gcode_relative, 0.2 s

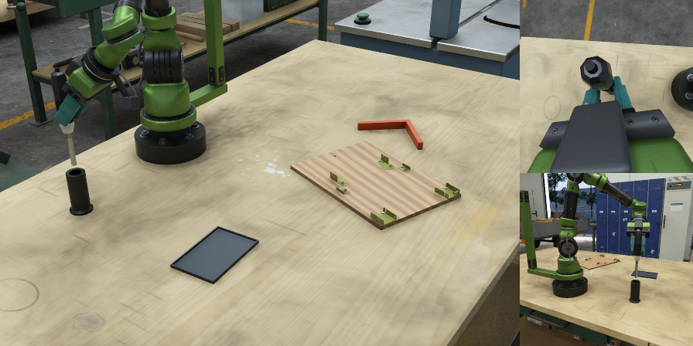R 48 -312 979, -61 -18 -77, -28 96 0, 28. Camera 1064 -1059 1503, -53 70 -48, 80 59 -2

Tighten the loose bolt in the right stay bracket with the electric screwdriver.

G91 G1 X-0.3 Y0.3 Z4.9 A0.0 B0.0 C0.0 S0.1
